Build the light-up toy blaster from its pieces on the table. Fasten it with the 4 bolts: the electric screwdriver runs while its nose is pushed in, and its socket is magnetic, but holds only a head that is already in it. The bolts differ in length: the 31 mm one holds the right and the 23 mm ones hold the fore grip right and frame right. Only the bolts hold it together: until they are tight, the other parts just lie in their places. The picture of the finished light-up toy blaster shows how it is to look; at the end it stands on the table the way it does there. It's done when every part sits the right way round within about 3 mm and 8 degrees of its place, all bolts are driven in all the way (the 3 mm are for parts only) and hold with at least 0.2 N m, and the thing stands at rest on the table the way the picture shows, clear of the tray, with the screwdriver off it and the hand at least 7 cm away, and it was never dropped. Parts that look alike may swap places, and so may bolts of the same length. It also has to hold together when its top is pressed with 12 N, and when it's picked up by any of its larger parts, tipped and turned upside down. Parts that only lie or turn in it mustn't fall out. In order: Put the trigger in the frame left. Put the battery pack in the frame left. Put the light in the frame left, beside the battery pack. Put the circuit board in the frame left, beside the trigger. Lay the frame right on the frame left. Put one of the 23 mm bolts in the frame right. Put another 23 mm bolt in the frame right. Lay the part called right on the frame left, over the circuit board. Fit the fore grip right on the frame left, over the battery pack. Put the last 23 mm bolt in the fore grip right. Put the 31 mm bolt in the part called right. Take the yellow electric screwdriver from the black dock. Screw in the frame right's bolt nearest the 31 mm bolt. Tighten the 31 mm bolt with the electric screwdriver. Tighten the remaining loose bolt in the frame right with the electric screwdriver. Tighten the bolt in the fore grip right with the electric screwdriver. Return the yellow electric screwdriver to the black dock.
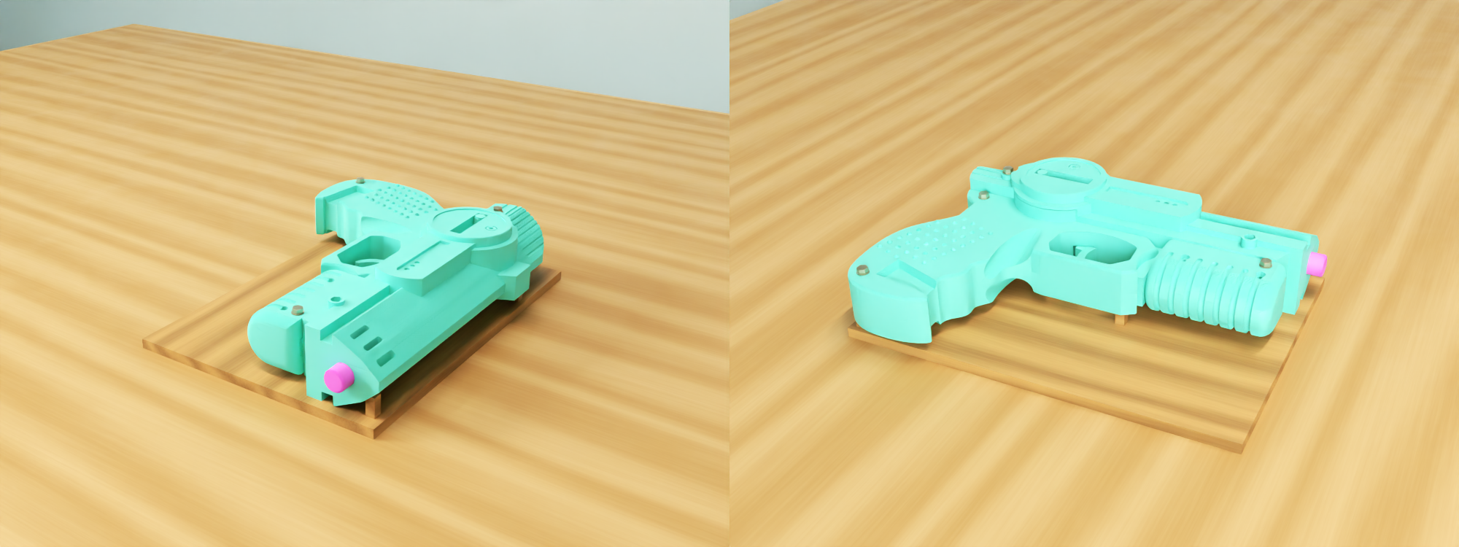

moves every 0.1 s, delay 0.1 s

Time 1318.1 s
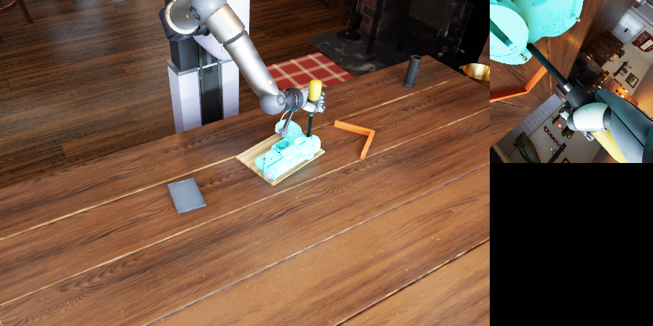C542 R565680517598521494502519598000t530550588i516528568m505527566r493523562e480605517

hold
Rt498511494
hold
R500501501500499500500
R500500501
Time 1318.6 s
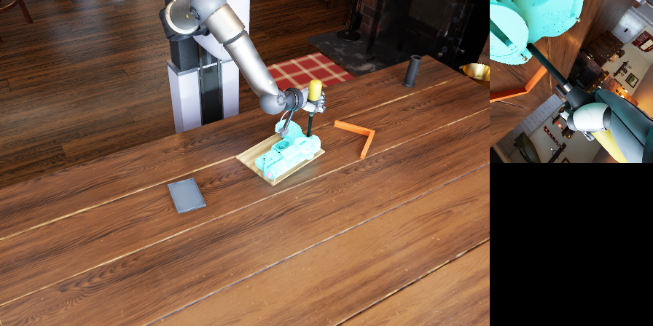C542 R565680517598521494502519598000t531550588i516528568m505527566r493523562e480605517

R500499501500498500500
R500499501
R500498501500498499500
R500498502500498499500m500508475
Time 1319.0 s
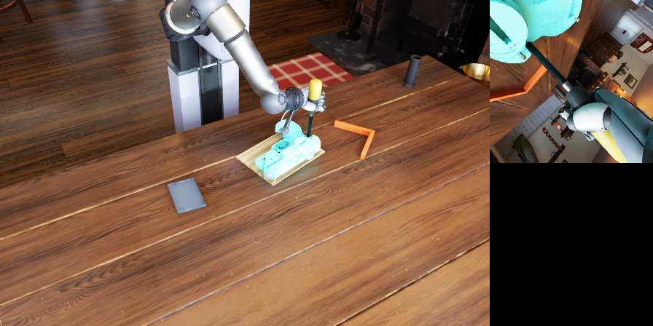C542 R565679518598521496500519598000t531550589i516528568m505527566r493523562e481604517

R500497502
R500496502500498500500t498511493
R499495502
R500494502
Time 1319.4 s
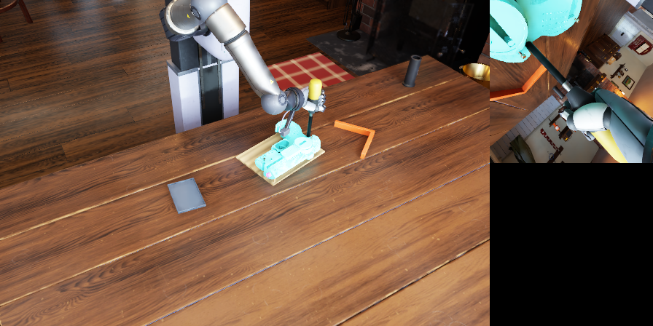C542 R565679518598521498498518598000t531550588i516528567m505527566r493523562e481605517

hold
R500497501
hold
hold
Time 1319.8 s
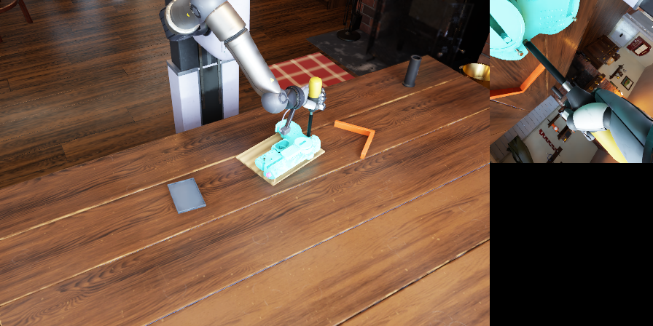C542 R565678518598521499497518598000t531550588i516528567m505527566r493523562e480604517

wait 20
Rm500508475
hold
hold
hold
hold
hold
hold
hold
hold
hold
hold
hold
hold
hold
hold
Rt497511494
hold
hold
hold
hold
hold
hold
R500498501
R500489500
R501480497
R502479492500502500500t498511494
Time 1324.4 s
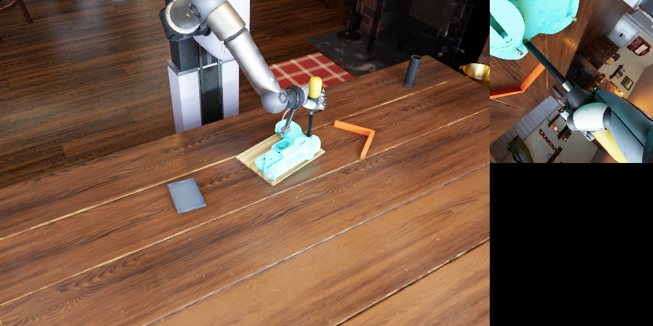C542 R565677518598521499497518598000t531550588i516528567m505527566r493523562e480603518

R504486488500504500500
R504496488500504500500
R503503491500503500500
R501504496
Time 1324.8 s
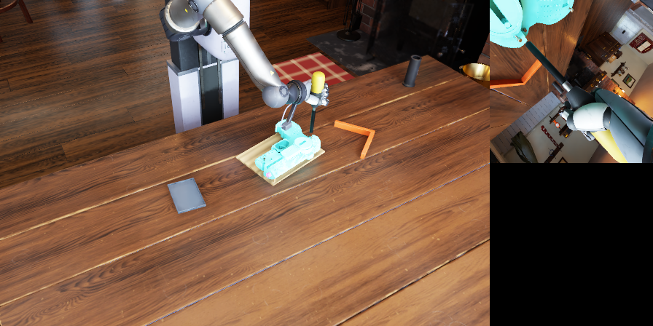C542 R566672514598520496500518598000t531550588i516528567m505527566r493523562e479601519

hold
hold
hold
R500499501
hold
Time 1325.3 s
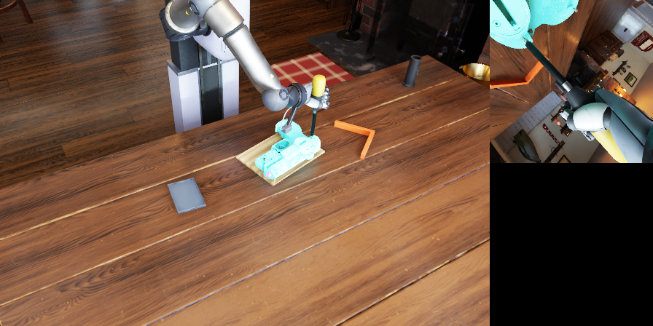C542 R567673512598520495502518598000t531550588i516528567m505527566r493523562e479602518

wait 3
R500500502500500501500
hold
hold
R500500501
Rt498512493
R500499501
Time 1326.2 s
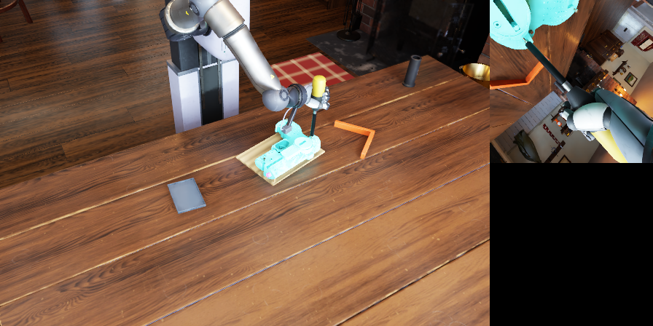C542 R567673512598520495502518598000t531550588i516528567m505527566r493523562e480602518

hold
hold
hold
hold
hold
Rt497512493
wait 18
Rt498512492
Rr498513475
hold
hold
Rr499513475
Rt497511494
hold
hold
hold
hold
hold
hold
hold
Rr500513475
hold
hold
Rt498511494
hold
Rr499513475
hold
hold
hold
hold
R500500502
R500501502
hold
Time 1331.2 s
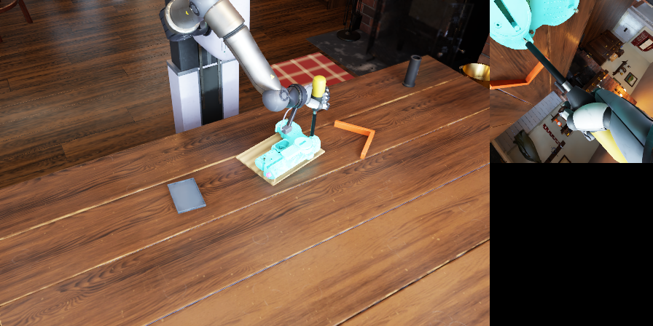C542 R567674513598520495502518598000t531550588i516528567m505527566r493523562e480603518

R500501501
R500501501
R500502501
R500503501
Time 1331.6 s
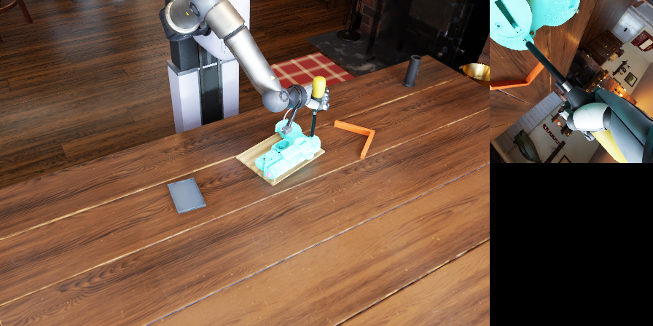C542 R567674513598520495502518598000t531550588i516528567m505527566r493523562e480603518

R500504501
R500504501
R500505501
hold
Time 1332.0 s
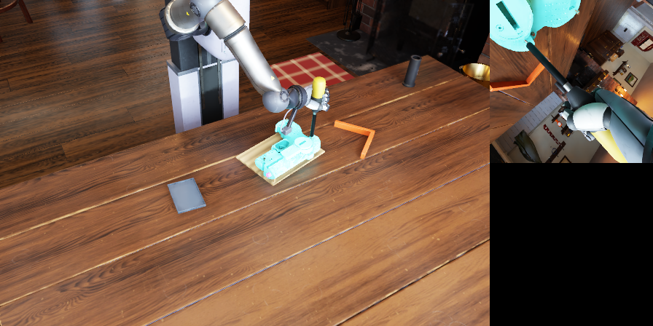C542 R567675513598521495502518598000t531550588i516528567m504527566r493523562e480603518

R500504501
R500504501
hold
R500504501i501509474
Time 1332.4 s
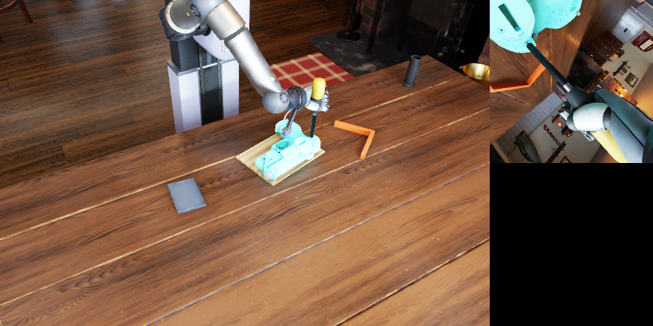C542 R567676513598521495501518598000t531550588i516528567m504527566r493523562e481604518

hold
hold
hold
Rm501509475
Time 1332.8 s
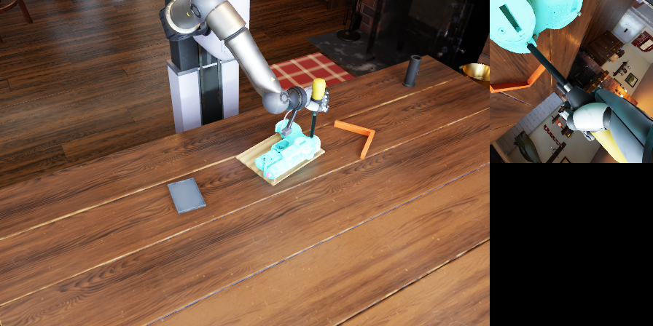C542 R567676513598521495501519598000t531550588i516528567m504527566r493523562e481604518

hold
hold
Rr498513475
hold
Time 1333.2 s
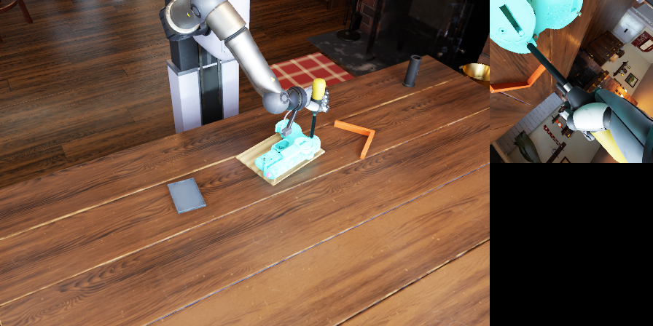C542 R567676513598521495501519598000t531550588i516528567m505527566r493523562e481604518

R500503501
hold
Ri500509474m500509475r499513475
hold
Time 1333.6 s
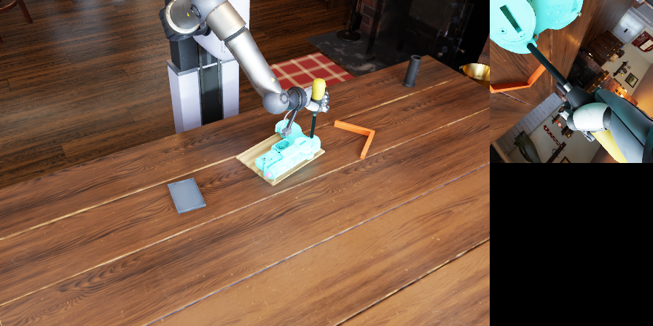C542 R567676513598521495501519598000t531550588i516528567m505527566r492523562e481604518

R500503501
hold
R500503501
Rr500513475
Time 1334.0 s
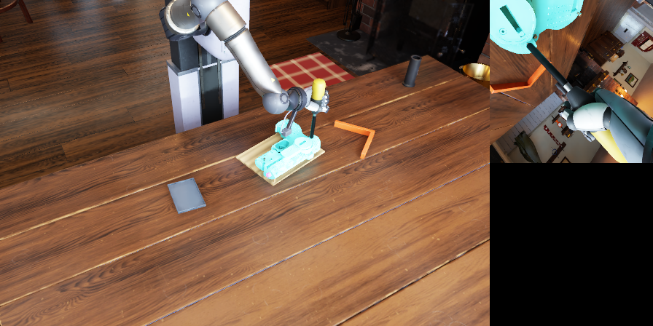C542 R567676513598521495501519598000t531550588i516528567m505526566r492523562e481604518

R500503501
hold
R499503501
Rt497512493
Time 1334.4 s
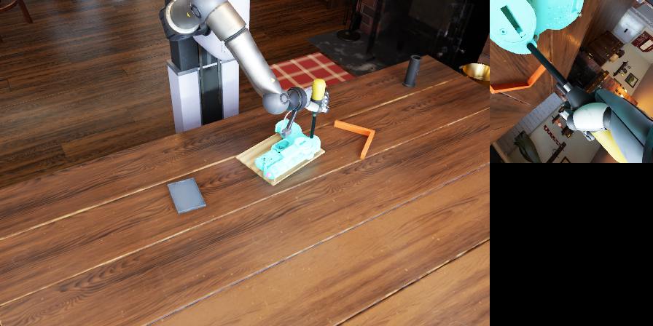C542 R567676513598521495501519598000t531550588i516528567m505526566r493523562e481604517

hold
R500503500
hold
hold
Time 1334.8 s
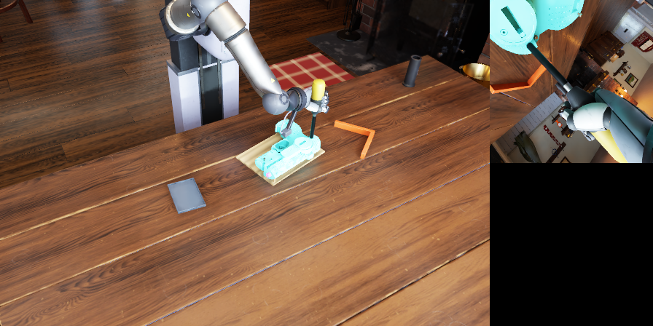C542 R567676513598521495501519598000t531550588i516528567m505526566r493523562e481604517

R499503501
hold
hold
hold
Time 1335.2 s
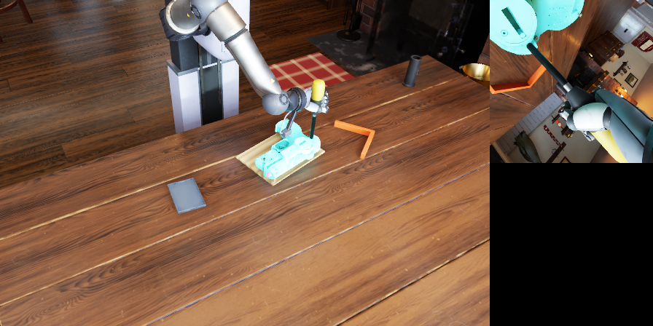C542 R567677513598521495501519598000t531550588i516528567m505526566r493523562e481604517

R500503501
hold
hold
R500503501
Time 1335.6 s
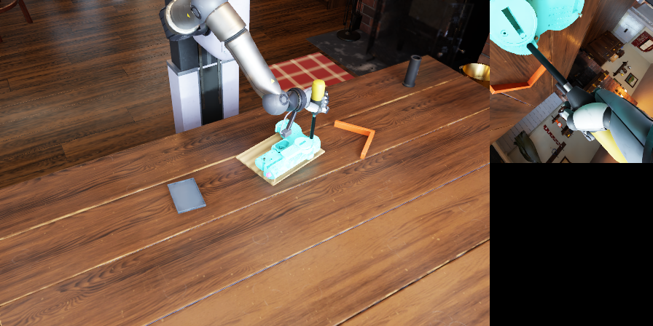C542 R567677513598521495501519598000t531550588i516528567m505526566r493523562e481605517

hold
hold
hold
R499503501
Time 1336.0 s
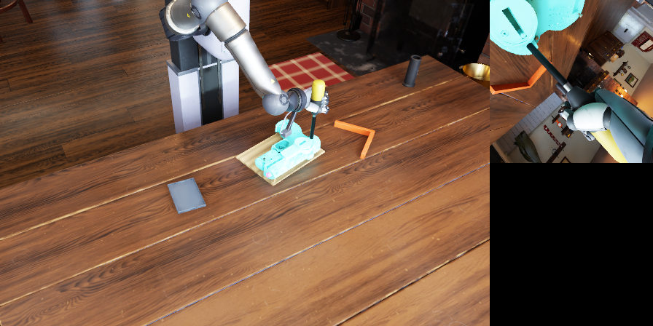C542 R567677513598521495501519598000t531550588i516528567m505526566r493523562e481605517

hold
Rr499513475
R500503501
hold
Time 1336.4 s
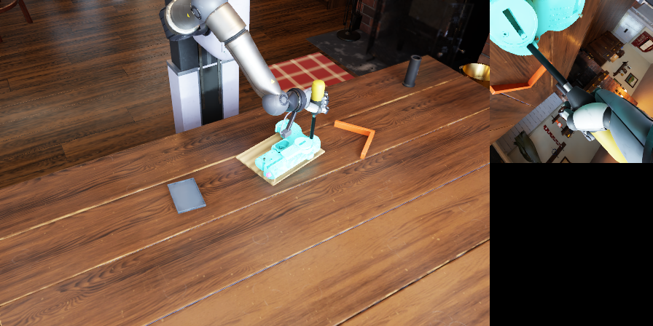C542 R567677513598521495501519598000t531550588i516528567m505526566r493523562e481605517

hold
hold
R499503501
hold
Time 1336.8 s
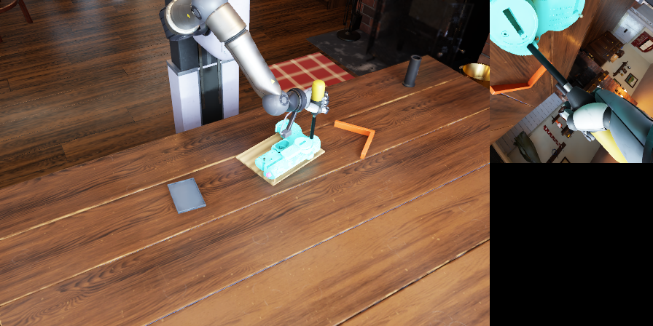C542 R567677513598521495501519598000t531550588i516528568m505526566r493523562e481605517

hold
R499503501
hold
hold
hold
hold
hold
hold
hold
hold
hold
hold
hold
hold
hold
Rt498511493m501509475
hold
hold
hold
hold
hold
hold
hold
hold
Rm500509475
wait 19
Rm501509475
hold
hold
R500502500
R501501500
R501500500500499500500
R500499500500498500500
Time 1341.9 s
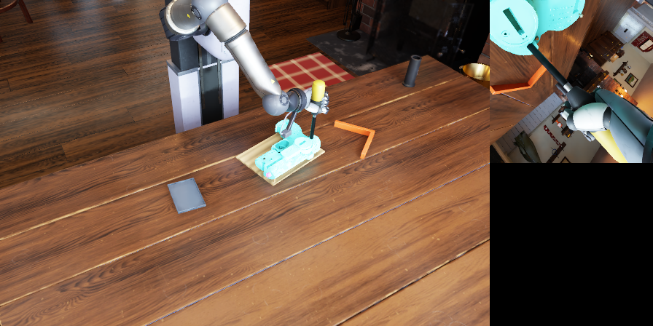C542 R567677513598521495501519598000t531550588i516528567m505526566r493523562e481605517

R500499500
R500498501500498500500m500509475r500514475
R500498501
R500497501500498499500
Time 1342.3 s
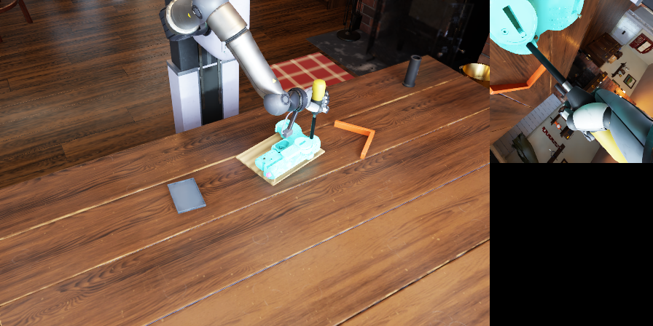C542 R567677513598521497499519598000t531550588i516528567m505526566r493522562e481605518

R500496501
R500495501500498500500
R500494501500499500500
R500495501
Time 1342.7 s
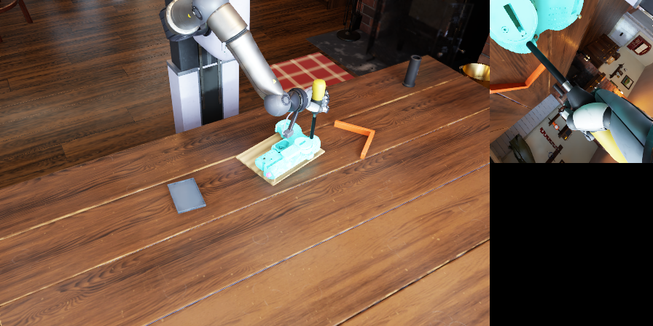C542 R567676513598520499497518598000t531550588i516528567m505526566r493522562e482605517

Rr499514475
hold
hold
hold
Rr498513475
hold
hold
hold
hold
hold
hold
hold
hold
hold
hold
Rr499514476
Rm500509475
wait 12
Rr500514476
hold
hold
hold
hold
Rr499514476
hold
hold
hold
hold
Rr498513476
hold
hold
hold
hold
R498496504
R495490508e492491502
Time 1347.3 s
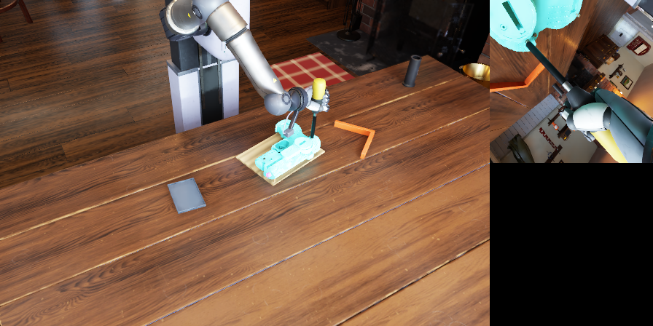C542 R567675513598520499497518598000t531550588i516528567m505526566r493522562e481605518

R490487517500501501500
R483488528
R476492539500502501500
R472495545
